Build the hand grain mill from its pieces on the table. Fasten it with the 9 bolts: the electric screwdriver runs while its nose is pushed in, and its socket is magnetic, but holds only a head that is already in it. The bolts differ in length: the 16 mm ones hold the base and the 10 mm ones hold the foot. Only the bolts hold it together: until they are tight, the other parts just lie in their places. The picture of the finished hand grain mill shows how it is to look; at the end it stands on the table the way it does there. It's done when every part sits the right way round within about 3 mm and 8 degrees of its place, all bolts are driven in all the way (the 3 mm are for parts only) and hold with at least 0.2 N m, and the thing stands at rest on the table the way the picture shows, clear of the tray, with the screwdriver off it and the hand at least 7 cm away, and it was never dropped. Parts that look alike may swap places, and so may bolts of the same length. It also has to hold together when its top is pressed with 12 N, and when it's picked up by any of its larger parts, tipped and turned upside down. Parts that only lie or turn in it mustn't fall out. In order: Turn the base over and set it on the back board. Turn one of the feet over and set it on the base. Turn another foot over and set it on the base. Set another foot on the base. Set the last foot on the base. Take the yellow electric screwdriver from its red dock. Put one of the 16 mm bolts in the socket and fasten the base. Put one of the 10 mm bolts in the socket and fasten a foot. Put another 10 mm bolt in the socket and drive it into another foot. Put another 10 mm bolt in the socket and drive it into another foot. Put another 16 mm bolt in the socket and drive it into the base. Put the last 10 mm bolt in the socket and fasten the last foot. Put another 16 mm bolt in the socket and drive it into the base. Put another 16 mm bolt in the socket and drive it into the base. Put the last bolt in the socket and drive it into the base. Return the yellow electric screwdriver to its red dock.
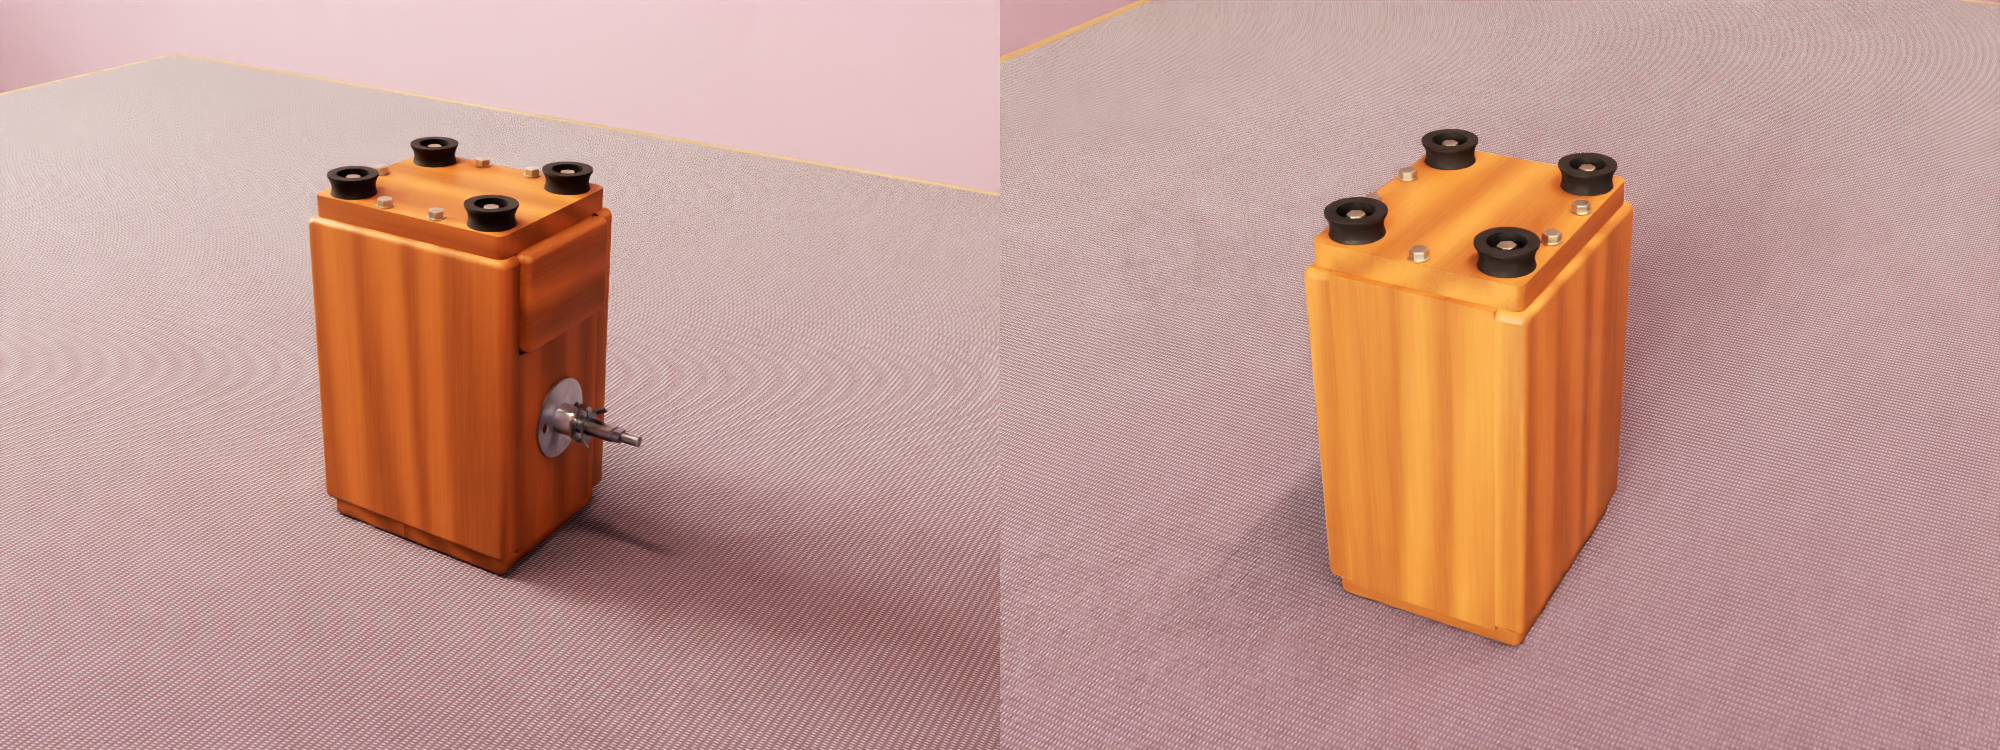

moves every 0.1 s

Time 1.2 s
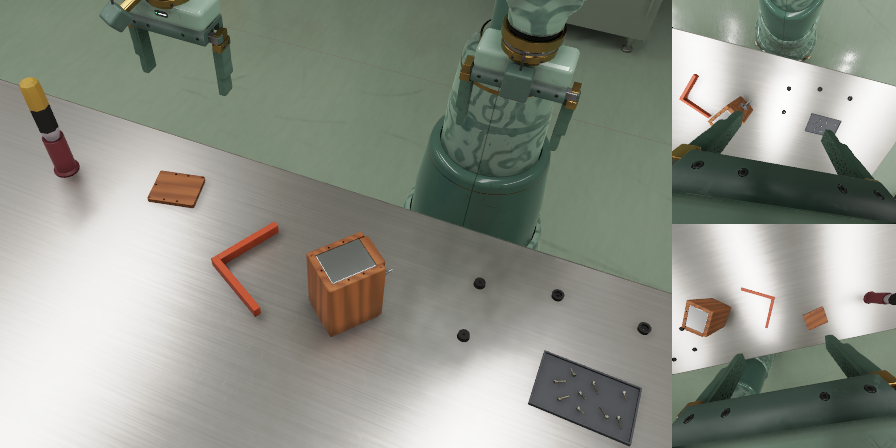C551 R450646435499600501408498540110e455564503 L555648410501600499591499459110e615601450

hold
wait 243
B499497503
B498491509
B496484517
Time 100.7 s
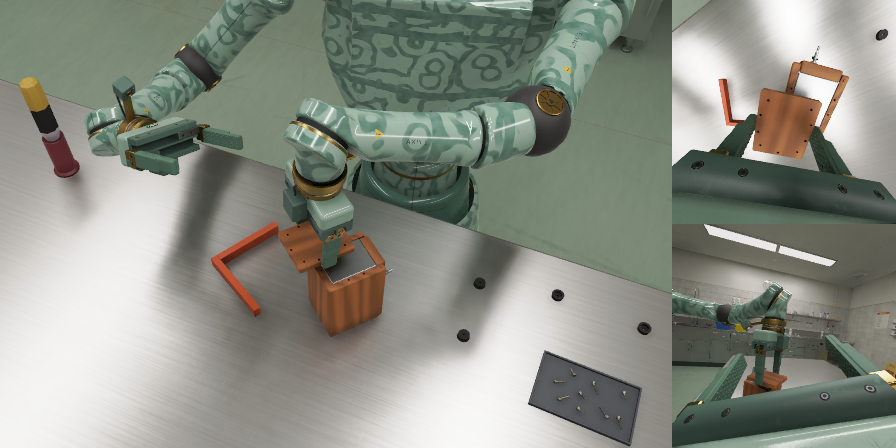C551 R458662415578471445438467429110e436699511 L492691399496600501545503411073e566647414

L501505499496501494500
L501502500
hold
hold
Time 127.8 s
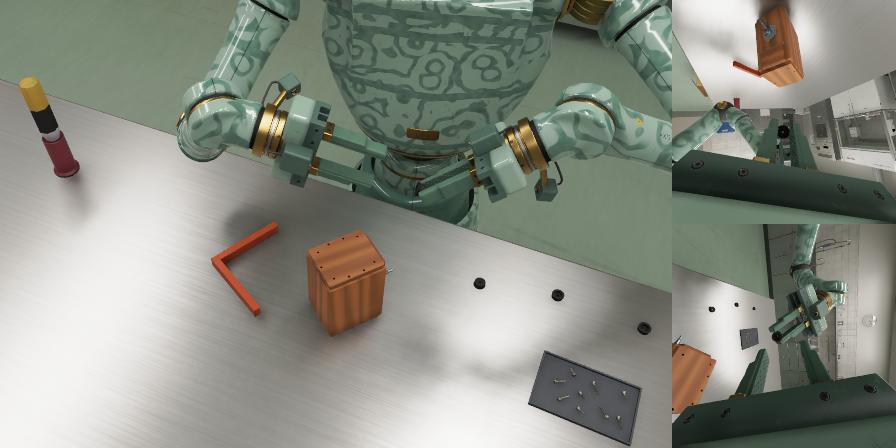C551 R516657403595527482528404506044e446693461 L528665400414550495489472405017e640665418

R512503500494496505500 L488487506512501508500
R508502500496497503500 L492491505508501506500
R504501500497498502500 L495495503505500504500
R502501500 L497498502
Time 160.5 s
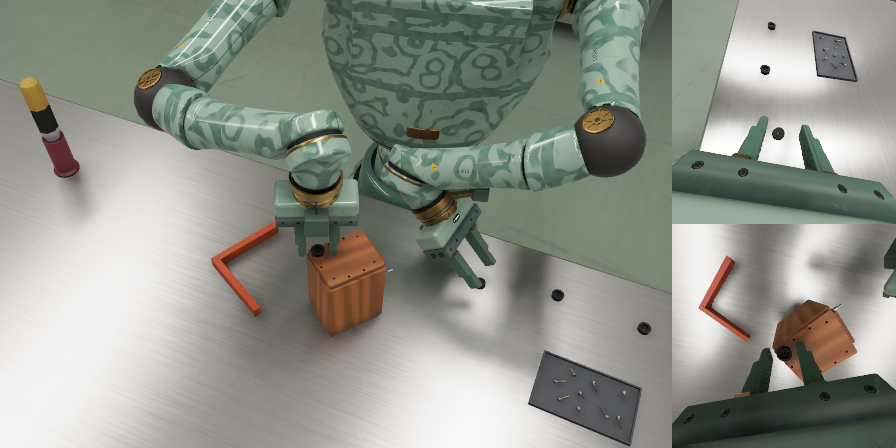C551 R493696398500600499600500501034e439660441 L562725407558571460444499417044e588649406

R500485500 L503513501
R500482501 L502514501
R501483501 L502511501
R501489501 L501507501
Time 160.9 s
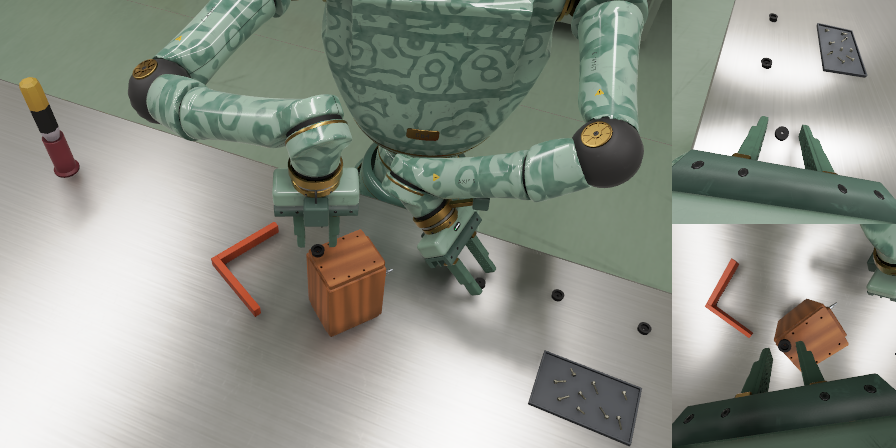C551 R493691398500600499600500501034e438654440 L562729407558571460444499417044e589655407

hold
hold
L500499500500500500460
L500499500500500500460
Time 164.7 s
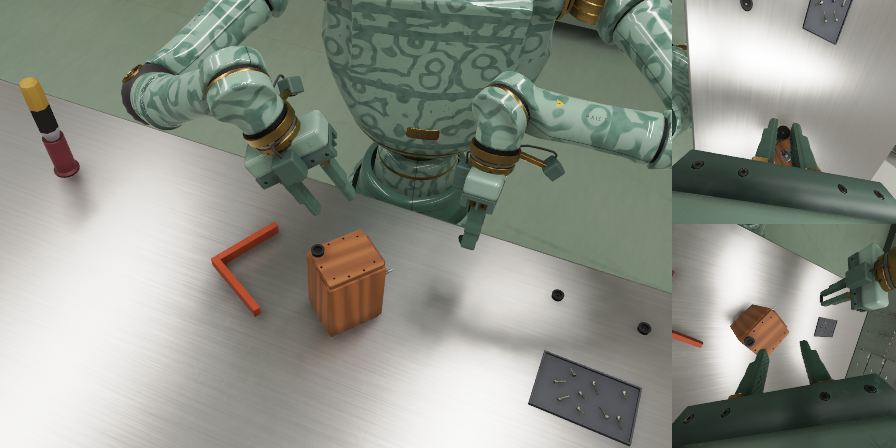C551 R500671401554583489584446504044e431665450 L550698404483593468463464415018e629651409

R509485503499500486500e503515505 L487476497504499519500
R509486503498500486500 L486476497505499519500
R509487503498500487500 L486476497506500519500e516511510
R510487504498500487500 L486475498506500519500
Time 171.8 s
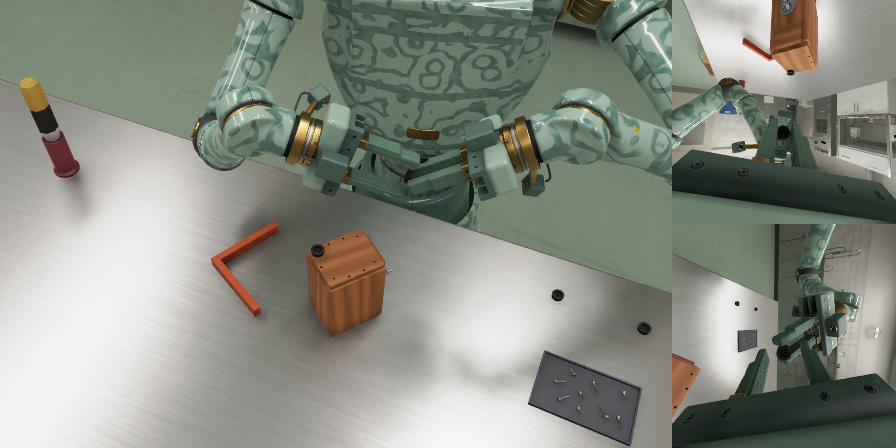C551 R525660402594530484532406513044e452694457 L525661402410544501490483402018e638667418

hold
R500500501500500500460
R500500501500500500460
R500499501500500500477
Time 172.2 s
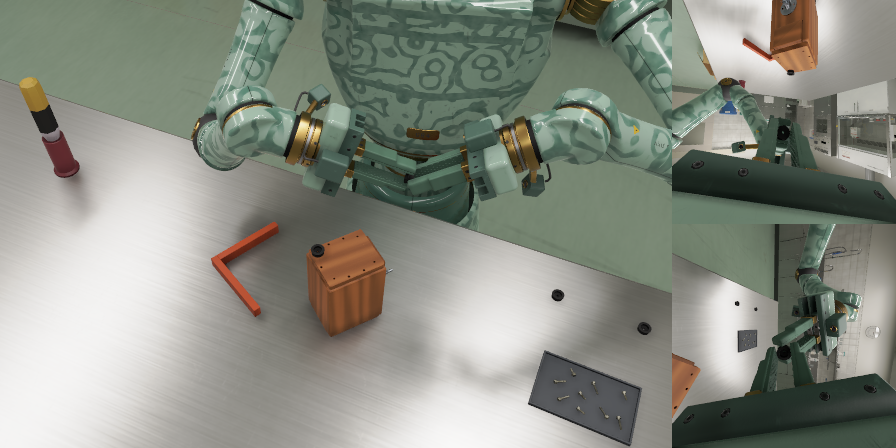C551 R525660402594530484532406512019e452694457 L525661402410544501490483402018e638667418

hold
hold
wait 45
L500500500500500500516
hold
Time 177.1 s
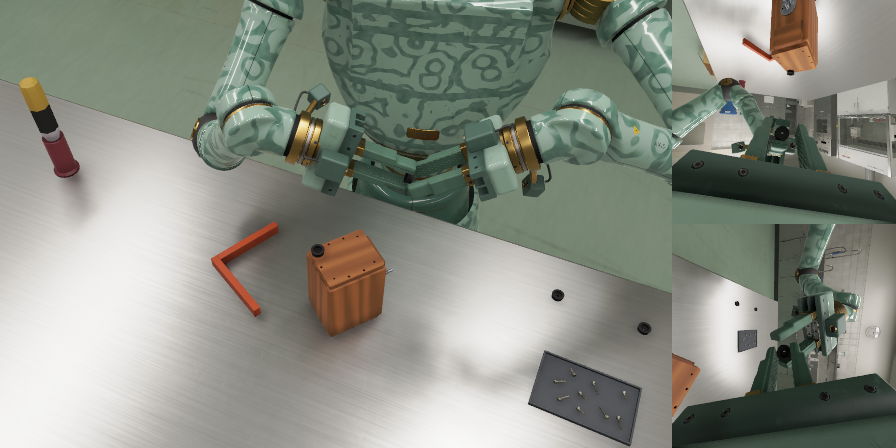C551 R525660402594530484532406512019e452694457 L525661401410544501490483402034e638667418

R501500500 L500499501
L502500501
L505501500
R498501501500500502500 L512504499500500499500
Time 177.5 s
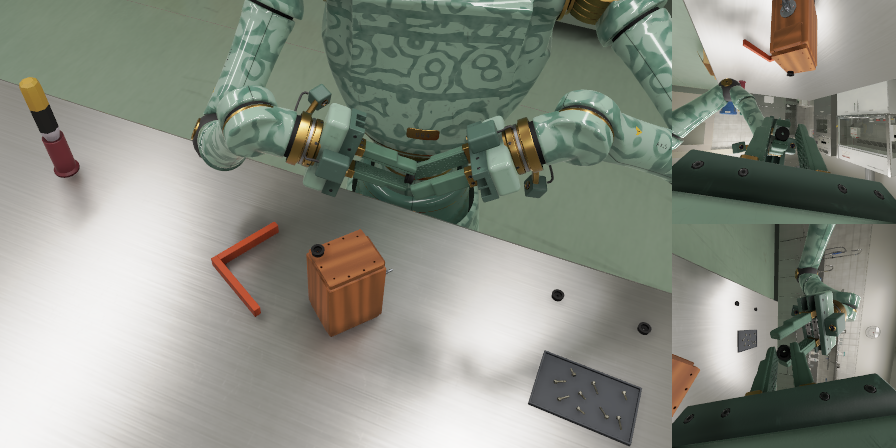C551 R526660402594530484532406512019e452694457 L526662401410544501490483402034e638668418

R496502501500500504500 L520507499500500498500
R494504502501500508500 L528512499500500494500
R492507503502500512500 L535518499500500490500
R490511504502500515500 L539524500499501486500
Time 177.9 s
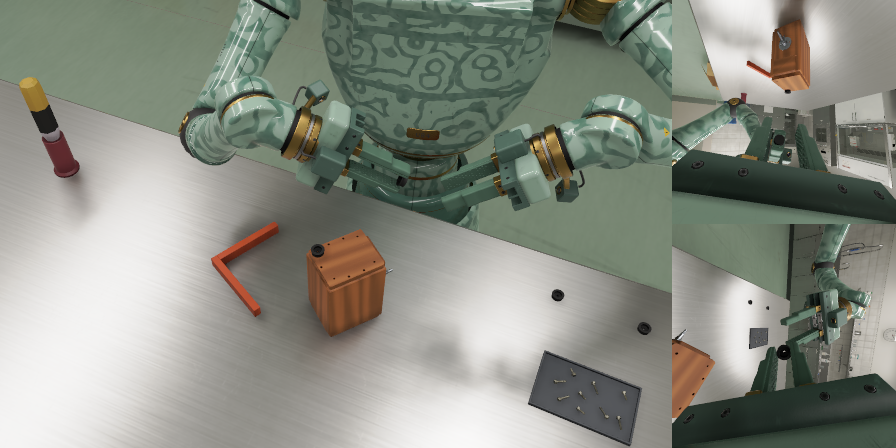C551 R523663402589542484544411510019e448690455 L539668400415553501489483402034e647665423

R490514504502500518500 L542529501499501483500
R490515505503500519500 L542532501499501481500
R490516505503500519500e488478490 L541534500500500480510
R490517504503500519500 L541535501500500479500
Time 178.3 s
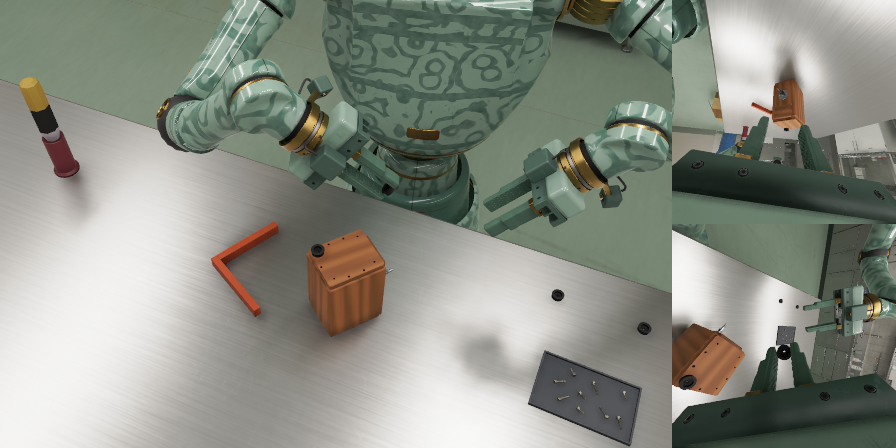C551 R518670404575565486566425507019e441681452 L556681400432573501484486402044e656660428

R491518503503500520500 L541536501500501479500
R491517504503500520500 L540536502500501479500
R491517504503500519500 L539538502500501479500
R491516504502500519500 L537538501499500480500
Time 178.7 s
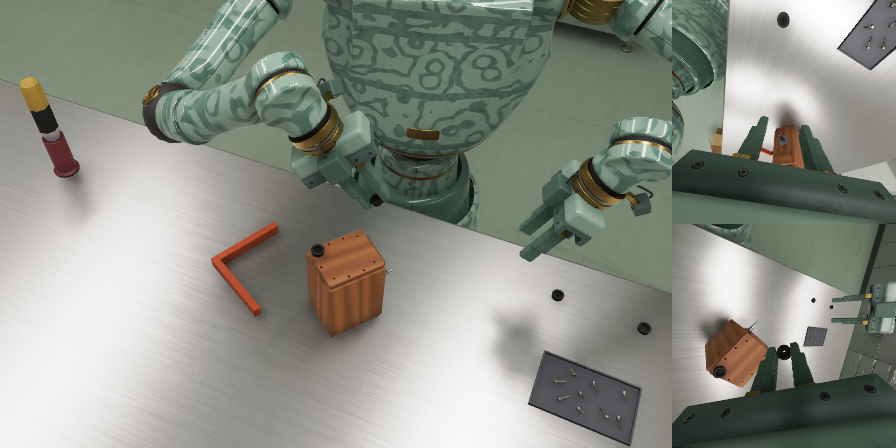C551 R515677406554583490584446504019e438672448 L572697401455590501479490403044e660658431

R492516503502500519500 L536539501499500479500
R492516503503499519500 L534540502500501479500
R493516503503499519500 L531541502500501479500
R493516503503500519500 L526539501500500481500
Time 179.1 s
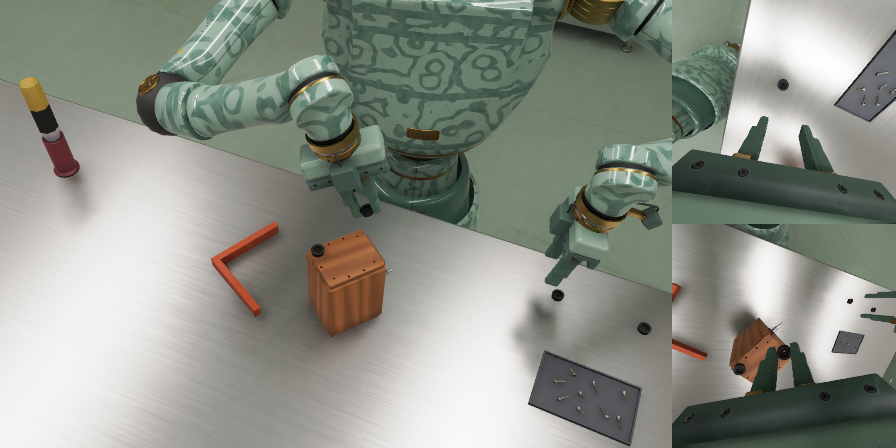C551 R511684407530595494596470503019e439663443 L586714401483599500477496403044e660659432

R493515503503500519500 L520535500499500484500
R493513503502500518500 L514527500499501487500
R494511502502500515500 L508518500500501491500
R496508501501500512500 L504510501500500495500
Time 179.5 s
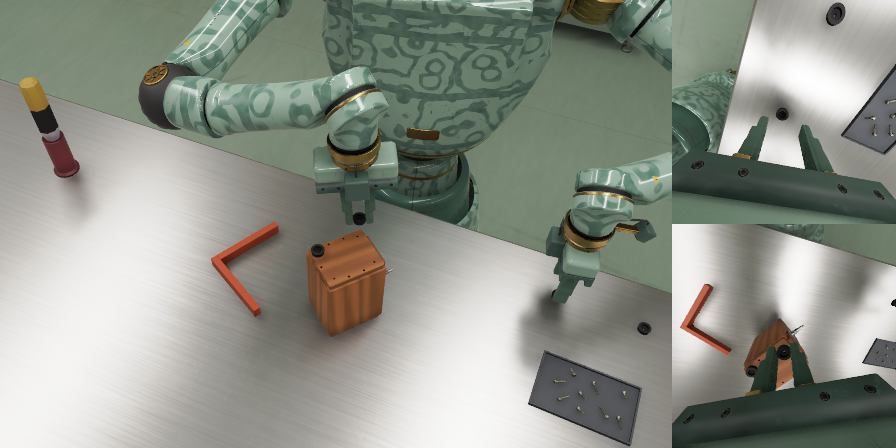C551 R509690408506600498600494502019e442655437 L591724400499600500476499403044e657663430

R498505501501500508500
R499502501
R499501501500500501500
L499499500
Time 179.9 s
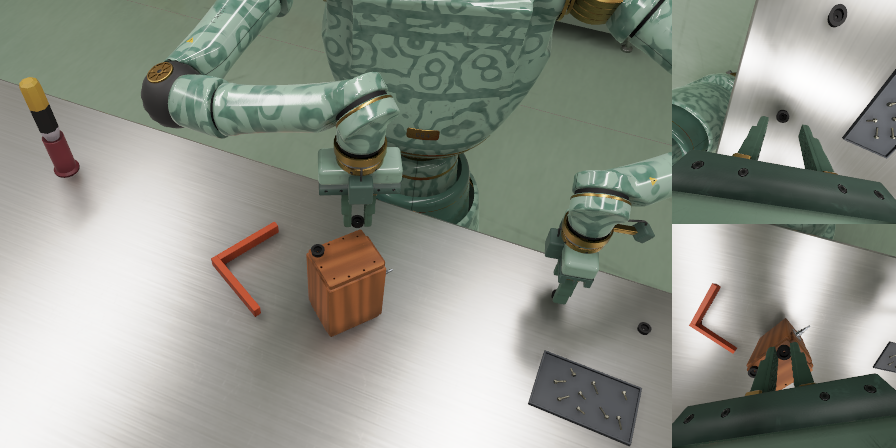C551 R508691408501600498600499502019e444653436 L591725401499600499476499403044e657663430

hold
hold
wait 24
R500500499e503503500
R500500497
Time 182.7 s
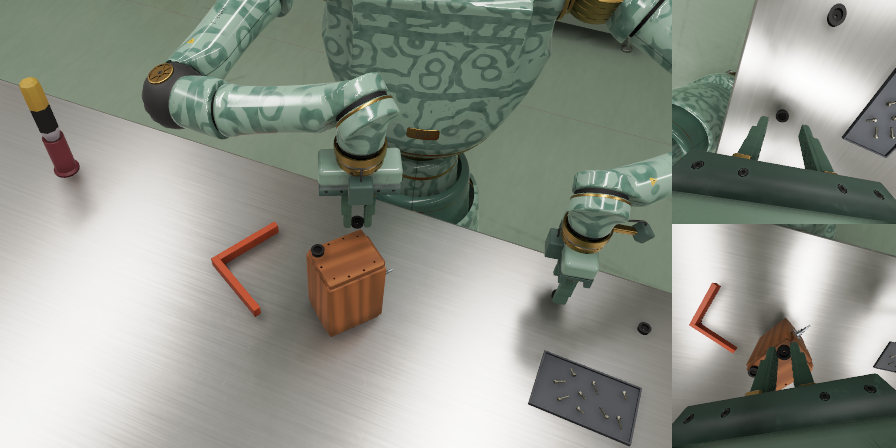C551 R508691407501600498600499502019e444653436 L591724401499600499476499403044e657663430

R501503496
R500508496
R500510496
R500508498
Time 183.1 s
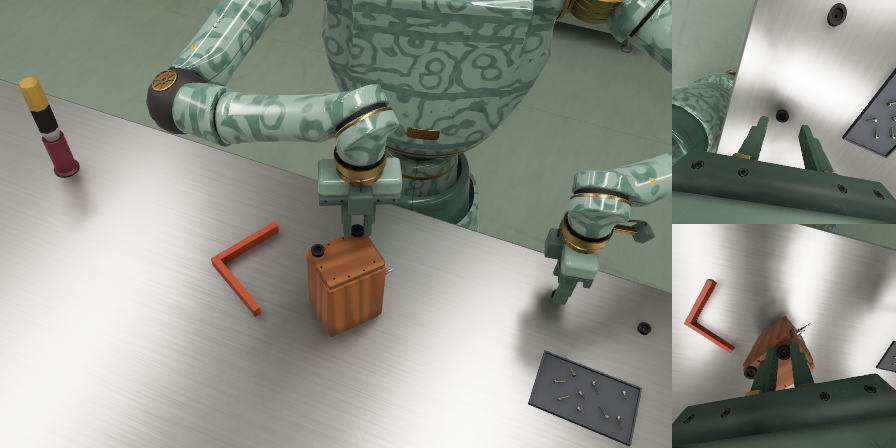C551 R508694405501600498600499502019e445656436 L591725401499600499476499403044e657663430

R501506500
R500504501
R500503501
hold
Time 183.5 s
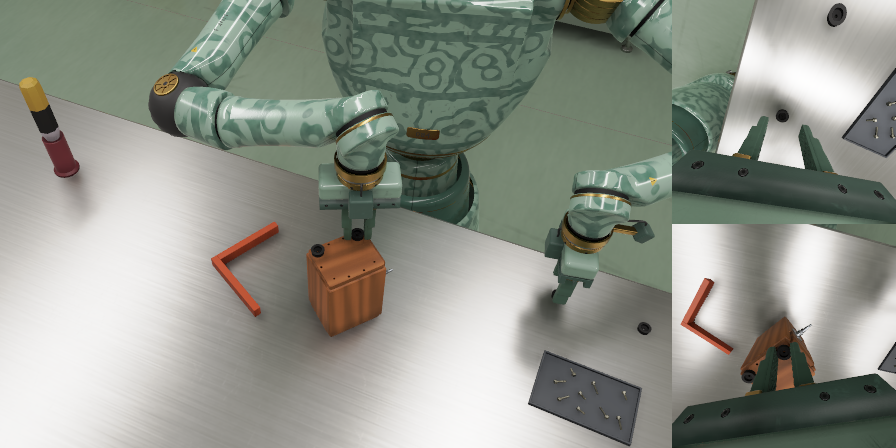C551 R508696405501600498600499502019e445658437 L591725401499600499476499403044e657663430

R500501500
hold
hold
hold
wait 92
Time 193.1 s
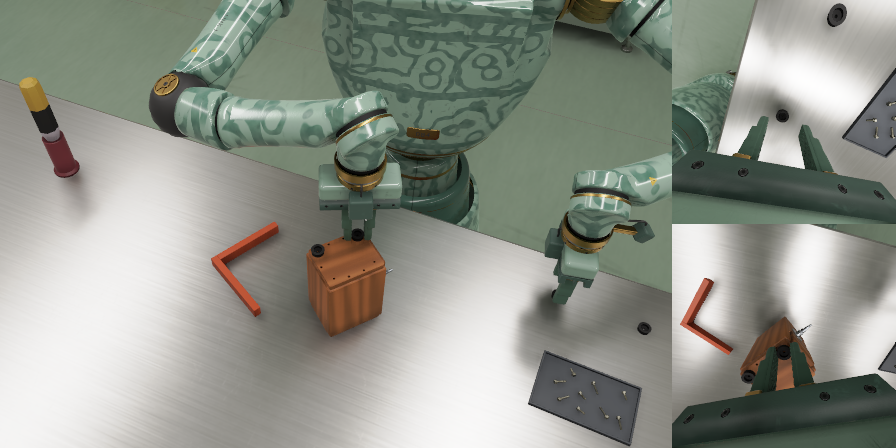C551 R508696405501600498600499502019e445658437 L591725401499600499476499403044e657663430

R500500500500500500515
hold
hold
R500499501 L501502501
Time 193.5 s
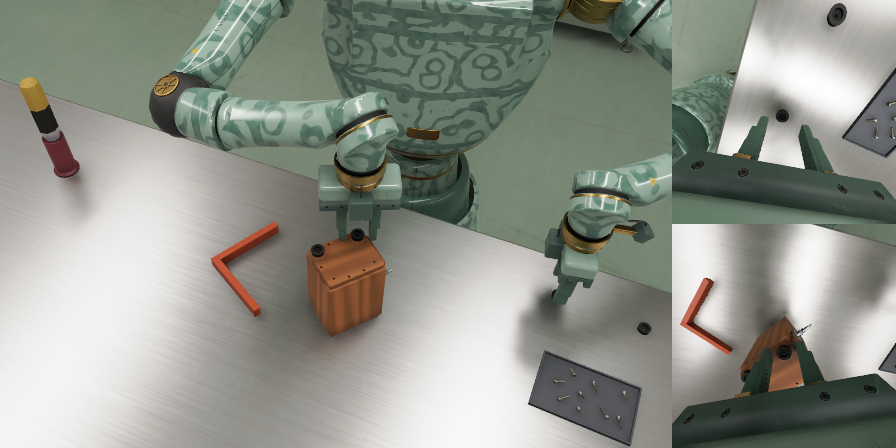C551 R508696405501600498600499502034e445658437 L591725401499600499476499403044e657663430

R500498501 L503505502
R500492501 L504510502
R500485501 L503513501
R500482500 L502514501
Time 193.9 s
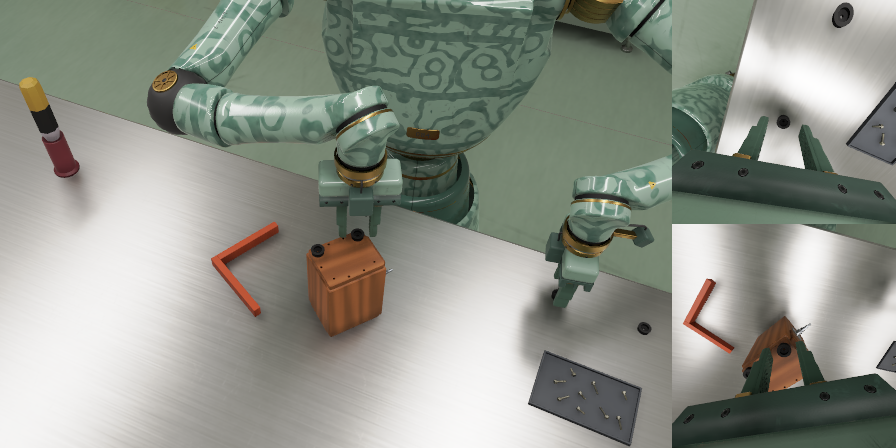C551 R508693406501600498600499502034e445656436 L592728401499600500476499403044e657664431

R500484500 L500511501
R500489500 L500507501
L500503501
hold
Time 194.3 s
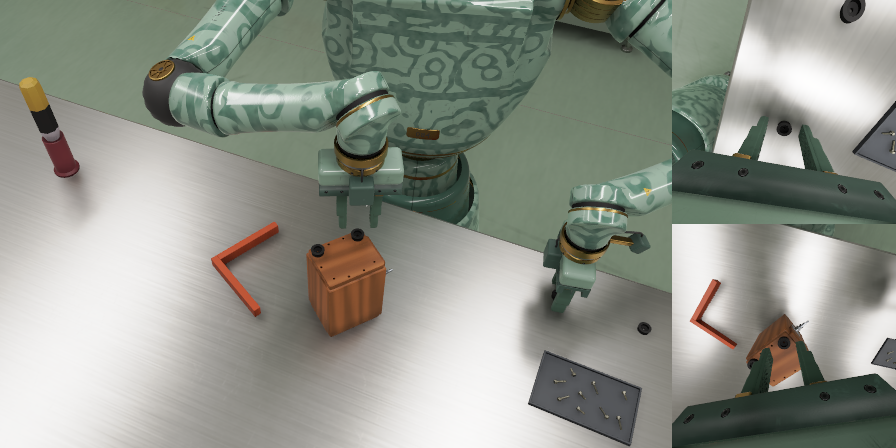C551 R508689405501600498600499502034e445652435 L592732401499600499476499403044e657666432

hold
L500499500500500500460
L500499500500500500460
L500499500500500500465
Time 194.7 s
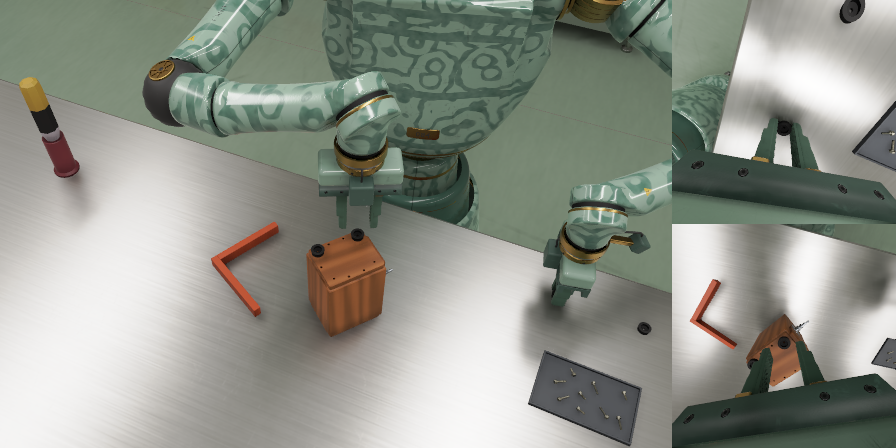C551 R508689405501600498600499502034e445652435 L592732401499600500476499403019e657666432

hold
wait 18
R497499503 L499497501
R490499508 L499492501
R480499515 L497484500500502500500
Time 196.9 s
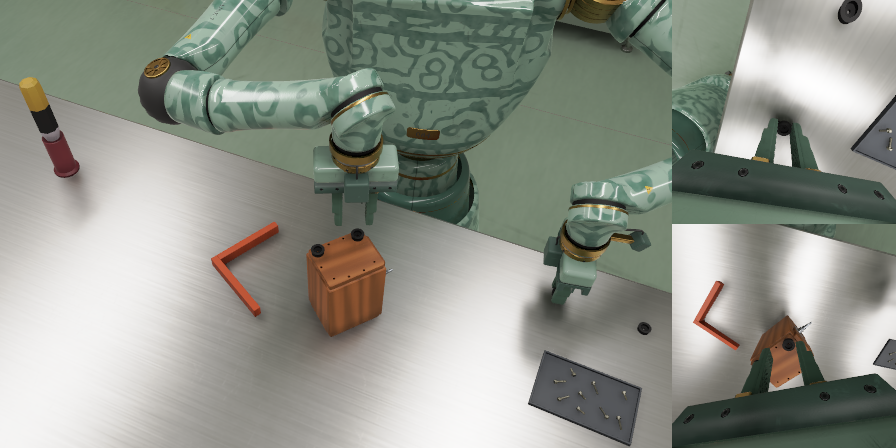C551 R506689407501600498600499502034e443651436 L592730401499600499476499403019e657665432

R468499524e469502521 L492474500500503500500
R460499530 L484465499500504500500
R456500532 L477459499500505500500
R461499529 L470458498500506500500
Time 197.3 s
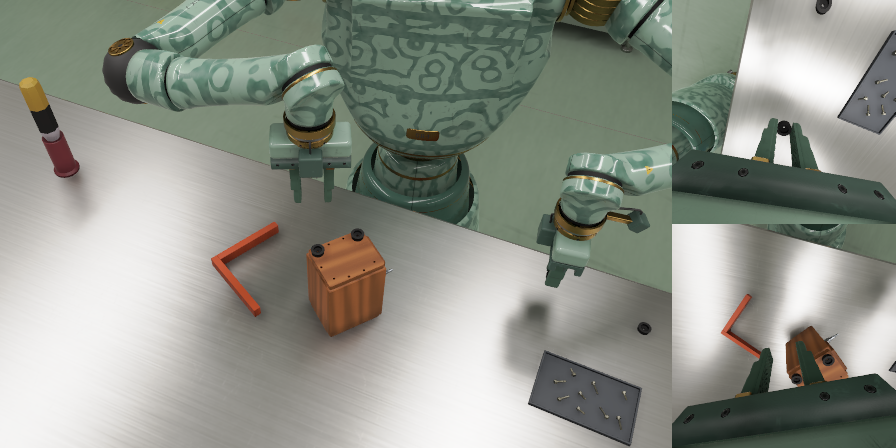C551 R490688419502600497600499502034e428652448 L585715401499600499470499405019e654661426

R471500523501500501500 L464460498500507500500
R482500515 L459463497500507500500
R491501507 L456467496501507500500
L454471496501507500500
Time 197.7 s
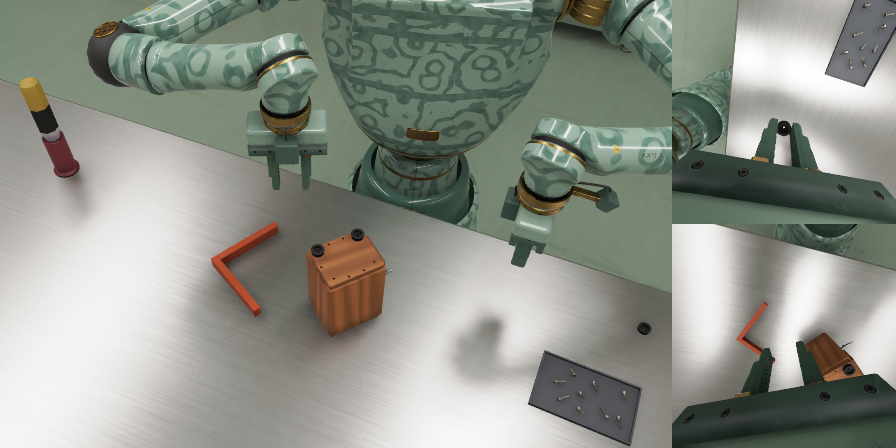C551 R483689424501600498600499502034e421651457 L567700400499600500460500408019e641653414

L452473496500507500500
L451475495499507500500e452486481
L449477495499507500500
L447480495500507501500
